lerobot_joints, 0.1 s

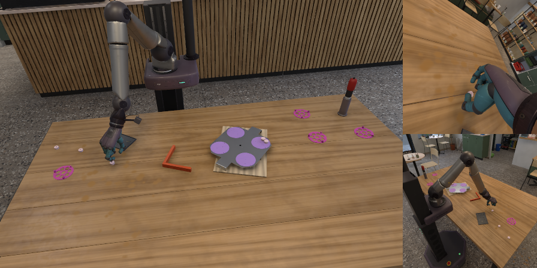R joints 33 47 9 108 40 -15 -38, 524 -228 51, -1 -1 -100, 83 -56 0, 17, tips 17 24 106, 17 69 108, 7 44 74, -10 40 66, -22 39 59. Torso joints 680. Base. Camera 1453 87 877, -78 5 -62, 10 99 -4
{"j1.pos": 33.4, "j2.pos": 46.9, "j3.pos": 9.3, "j4.pos": 108.3, "j5.pos": 40.1, "j6.pos": -15.3, "j7.pos": -37.8, "grip.pos": 18, "thumb_x.pos": 17.0, "thumb_y.pos": 24.4, "thumb_z.pos": 106.1, "index_x.pos": 17.3, "index_y.pos": 69.0, "index_z.pos": 107.6, "middle_x.pos": 6.5, "middle_y.pos": 43.9, "middle_z.pos": 73.8, "ring_x.pos": -9.7, "ring_y.pos": 40.1, "ring_z.pos": 66.1, "little_x.pos": -21.6, "little_y.pos": 39.1, "little_z.pos": 59.4, "t1.pos": 680.5, "forward.pos": 0.0, "left.pos": 0.0, "turn_left.pos": 0.0}

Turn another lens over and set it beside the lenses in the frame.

{"j1.pos": 40.3, "j2.pos": 47.6, "j3.pos": 12.2, "j4.pos": 107.7, "j5.pos": 34.3, "j6.pos": -14.1, "j7.pos": -37.7, "grip.pos": 18, "thumb_x.pos": 17.0, "thumb_y.pos": 24.3, "thumb_z.pos": 106.1, "index_x.pos": 17.3, "index_y.pos": 69.1, "index_z.pos": 107.7, "middle_x.pos": 6.5, "middle_y.pos": 44.1, "middle_z.pos": 73.1, "ring_x.pos": -9.8, "ring_y.pos": 40.2, "ring_z.pos": 66.1, "little_x.pos": -20.8, "little_y.pos": 38.7, "little_z.pos": 59.4, "t1.pos": 680.4, "forward.pos": 0.0, "left.pos": 0.1, "turn_left.pos": 0.0}
